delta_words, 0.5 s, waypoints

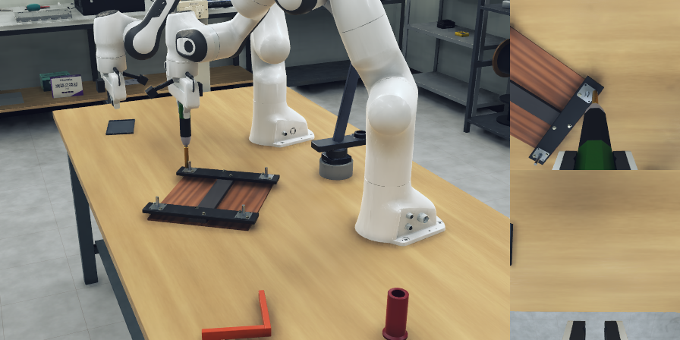R -449 619 2027, 0 100 0, 38 0 -92, 16. L -212 588 1835, -2 100 -3, -38 2 93, 30. Camera 789, 0 39 92, 100 1 0

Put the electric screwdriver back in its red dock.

R right 0 L right 1 down 8 near 1 tipaway 0 close 30
